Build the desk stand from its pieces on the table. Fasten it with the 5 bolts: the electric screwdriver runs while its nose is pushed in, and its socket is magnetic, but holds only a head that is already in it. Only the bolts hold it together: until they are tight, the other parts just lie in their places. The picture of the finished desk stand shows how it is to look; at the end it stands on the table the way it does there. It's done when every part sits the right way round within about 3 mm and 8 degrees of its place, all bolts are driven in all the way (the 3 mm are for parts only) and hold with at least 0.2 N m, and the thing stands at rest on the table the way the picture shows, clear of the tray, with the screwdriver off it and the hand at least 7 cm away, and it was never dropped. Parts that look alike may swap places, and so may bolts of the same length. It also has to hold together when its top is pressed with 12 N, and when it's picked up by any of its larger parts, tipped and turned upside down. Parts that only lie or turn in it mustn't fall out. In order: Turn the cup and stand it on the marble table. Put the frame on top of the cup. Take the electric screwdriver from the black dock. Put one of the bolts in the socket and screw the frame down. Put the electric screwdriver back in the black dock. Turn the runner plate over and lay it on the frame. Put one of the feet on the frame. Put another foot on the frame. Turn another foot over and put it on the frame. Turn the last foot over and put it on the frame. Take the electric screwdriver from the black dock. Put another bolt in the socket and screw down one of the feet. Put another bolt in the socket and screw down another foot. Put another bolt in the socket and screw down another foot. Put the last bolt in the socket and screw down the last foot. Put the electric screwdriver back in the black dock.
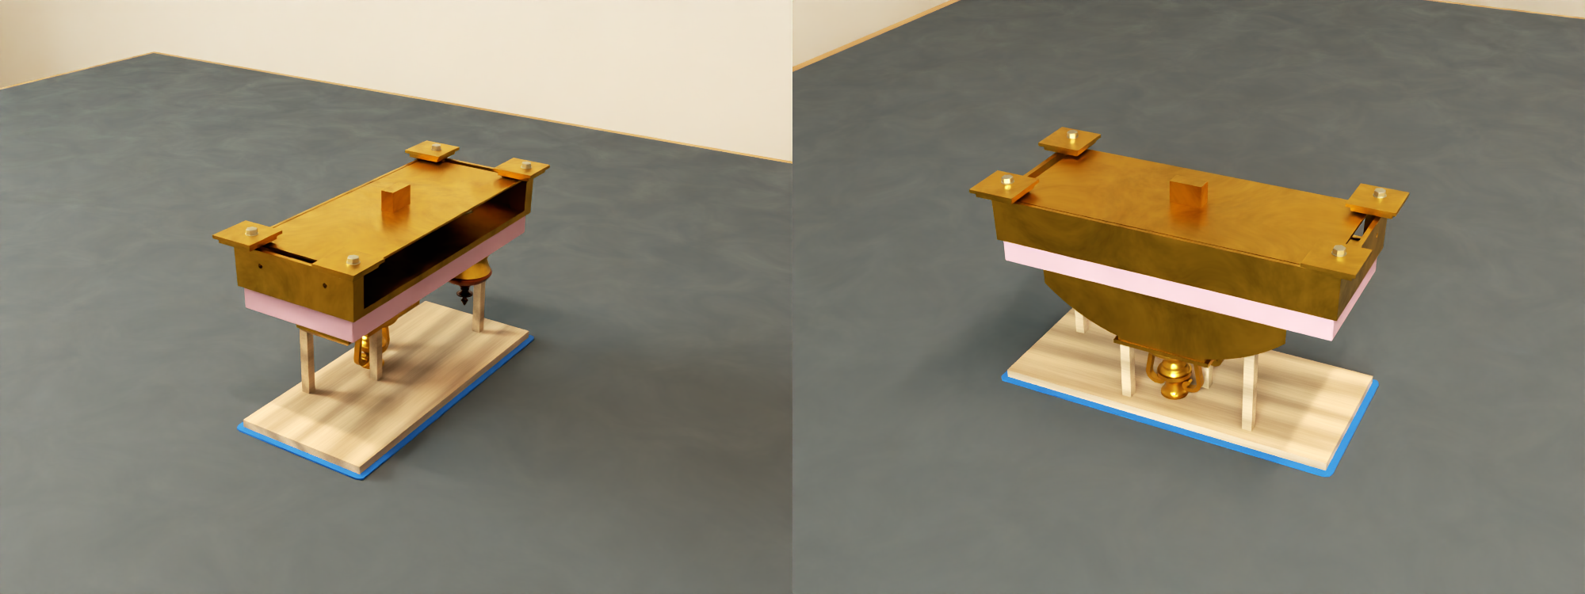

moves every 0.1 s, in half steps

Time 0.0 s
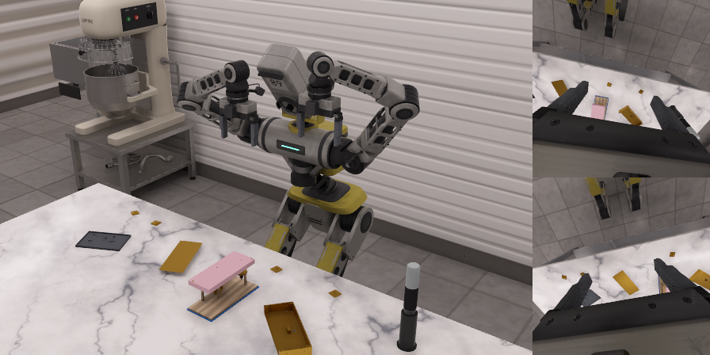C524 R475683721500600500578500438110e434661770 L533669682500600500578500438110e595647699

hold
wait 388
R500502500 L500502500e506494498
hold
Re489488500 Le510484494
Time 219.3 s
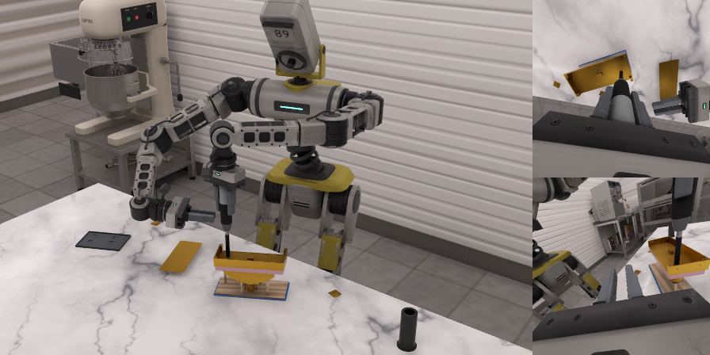C524 R458723672599510489489501401016e407690745 L468702640500600499423501563030e539651654

L499462503
L503444501
L526452496
L553464492
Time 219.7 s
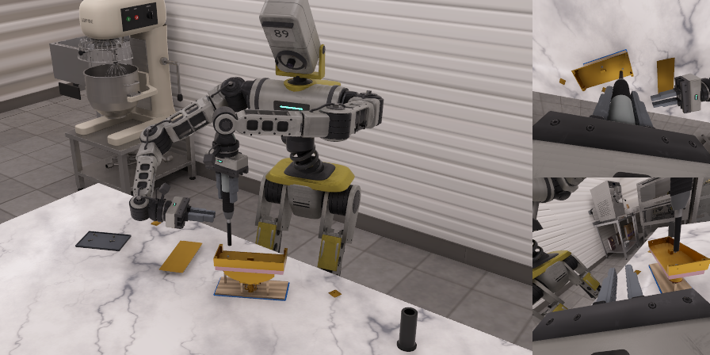C524 R457723672599510489489501401016e407690745 L472692639499600499423500563030e541646654

L577470493
L591472496
L598478497
L600482497
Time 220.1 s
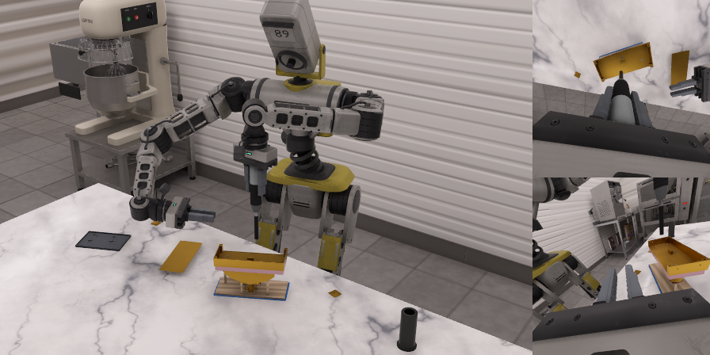C524 R458723672599510489489501401016e407690745 L491687638499600499423500563030e560644648

L597482495
L597482494
L597482494
L595482494
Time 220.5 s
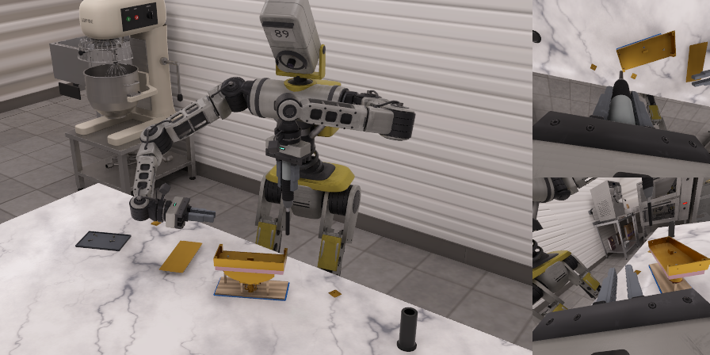C524 R458723672599510489489501401016e407690745 L512683637499600499423500563030e580644648

L585482496
L571484495
L550488495
L533492497
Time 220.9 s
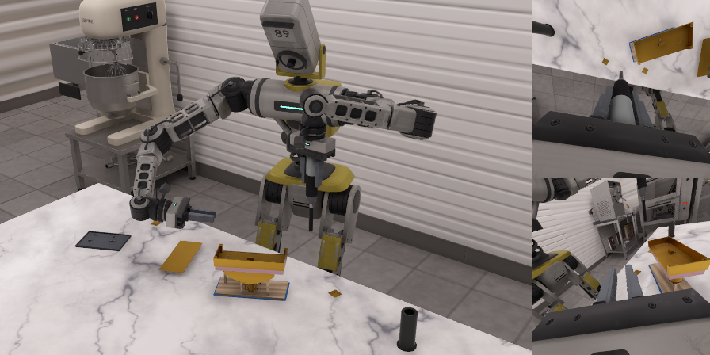C524 R458723672599510489489501401016e407690745 L526681636499600499423500563030e594644650

L519496499
L511496500
L507498501
L504498500
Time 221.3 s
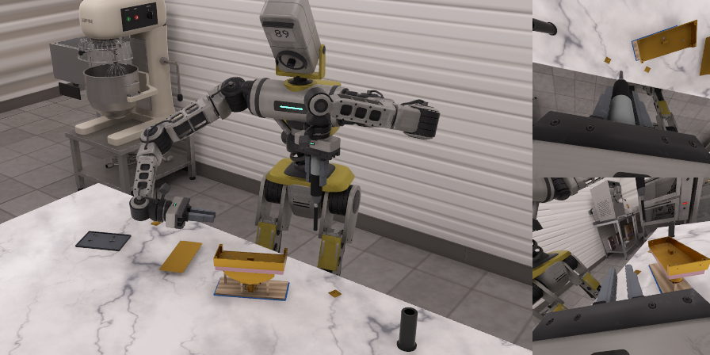C524 R458723672599510489489501401016e407690745 L528680636499600499423500563030e597645651

hold
hold
hold
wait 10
R497500503 L497498499 B500500493
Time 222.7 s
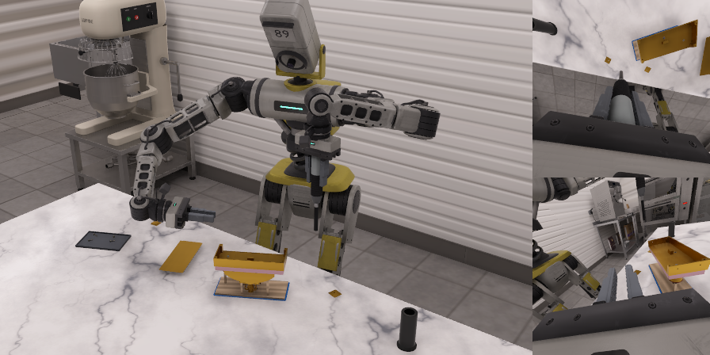C524 R458723673599510489489501401016e407690745 L528680636499600499423500563030e597645651

R488500509500504500500 L485498500500504500500 B500500478
R474500521500508500500 L462498502500510500500 B500500460
R466502533499512498500 L446498505499512498500 B500500447
R467502537497512499500 L447498506499512498500 B500500441
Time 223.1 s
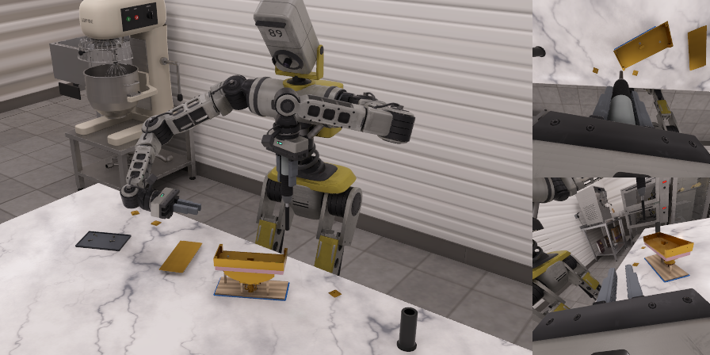C524 R445723685596509474474501404016e405689764 L509680637500600499434500575030e579644643

R478500526498510501500 L464498508500508500500 B500500442
R493498509500504500500 L489498504 B500500450
R509498490500496500500 L514498497499498503500 B500500466
R520500470500490500500e499502460 L536498488499492503500 B500500485
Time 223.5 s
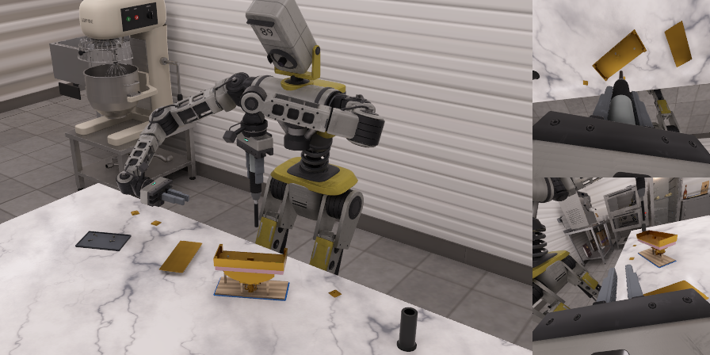C524 R434723700590509457457500410016e408688786 L489681643499600499448501586030e559644637

R529500458500486500500 L551498482500488500500
R526500462500488500500 L550498484502488499500
R516500476502492499500 L533498491500492500500
R507500491 L514498498500496500500
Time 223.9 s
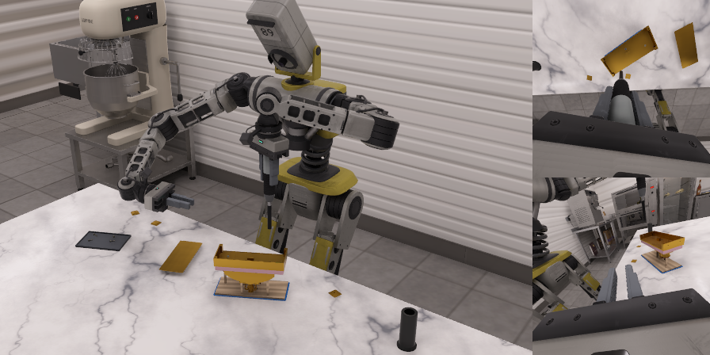C524 R439723693593509464464500407016e408689776 L498681640499600499442500581030e568645637

R501500497
hold
L502498499
R502500499
hold
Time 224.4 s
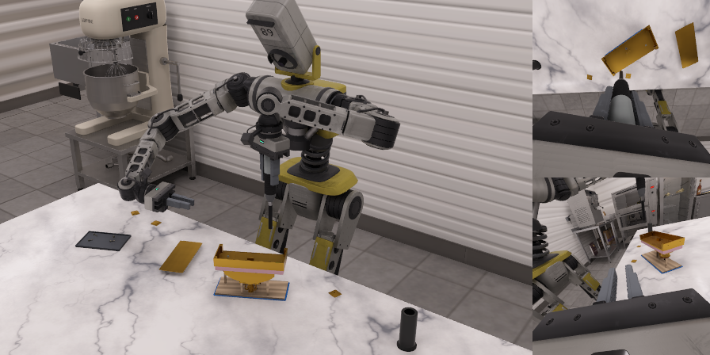C524 R439723693593509464464500407016e408690776 L498680639499600499442500581030e568645637

R500500500
hold
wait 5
L507498495500502500500
L514500488500504500500
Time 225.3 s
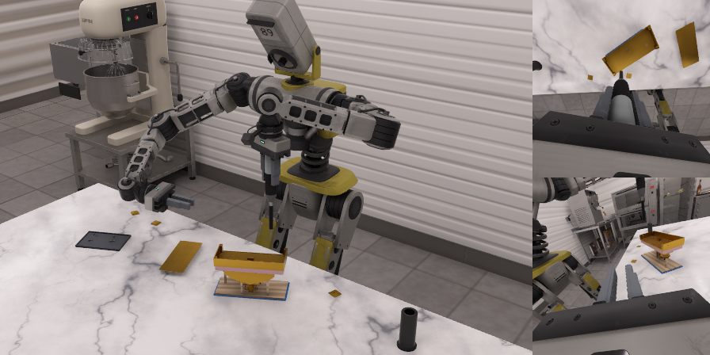C524 R439723693593509464464500407016e408690776 L499680639499600499442500582030e569645637

L531504475500506500500
L548506459500512500500
L563508447500516500500
L571510441500516500500
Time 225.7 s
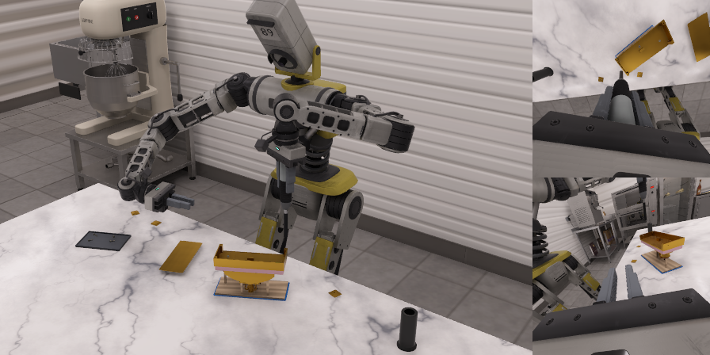C524 R439723693593509464464500407016e408690776 L510682629499600500450500587030e578648638

L575510440500518500500
L574508438499518498500
L573506440499518498500
L572506443500518500500
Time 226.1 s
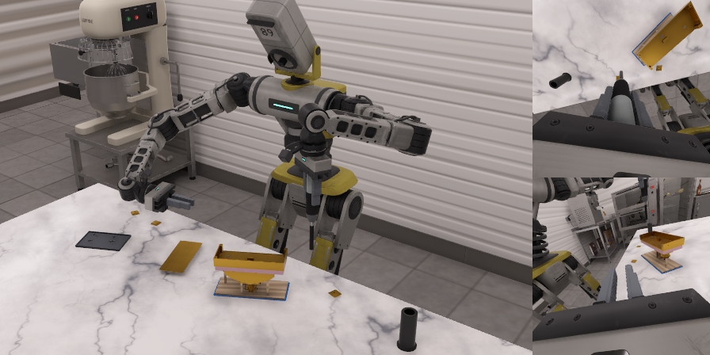C524 R439723693593509464464500407016e408690776 L526685616500600500463500593030e589651641

L574506442500518500500
L577508439499518498500
L576510437499518498500
L574510438500518500500
